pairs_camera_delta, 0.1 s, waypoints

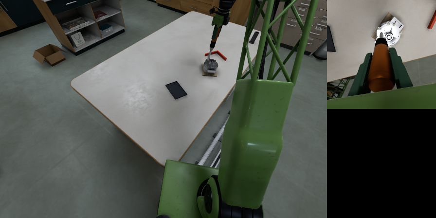R 331 -458 887, -1 57 82, 69 -59 42, 32. Base. Head 10 55. Camera 724, 0 -57 -82

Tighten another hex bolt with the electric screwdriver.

position x=+48 y=+13 z=-14 rotation rx=+0.1 ry=-0.5 rz=-0.9 grip=-31 | base forward=+1 left=+0 turn_left=+0.0 | head pan=+0.4 tilt=+0.1
